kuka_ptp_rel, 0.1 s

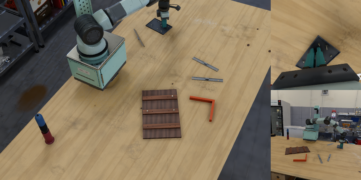R joints -59 78 39 69 -53 51 -108, 109 556 17, 0 0 -100, 59 -81 0, 10. Camera 917 -1001 1465, -37 53 -77, 86 51 -6

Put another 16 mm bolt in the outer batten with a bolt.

PTP_REL {A1 -0.01, A2 -0.03, A3 -0.03, A4 0.10, A5 -0.02, A6 -0.06, A7 0.08}
